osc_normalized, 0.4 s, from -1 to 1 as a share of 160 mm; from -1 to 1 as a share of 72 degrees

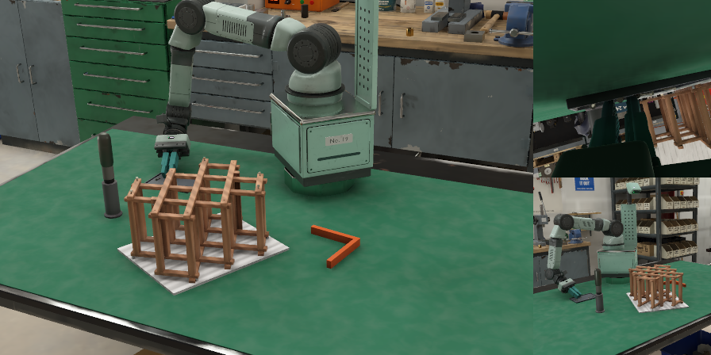R 394 -186 23, 35 79 -51, -90 44 7, 11. Camera 739 1894 896, -27 -88 -40, -95 31 -3

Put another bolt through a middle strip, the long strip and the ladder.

[0.001, 0.000, -0.009, 0.000, 0.000, 0.000, 1.00]
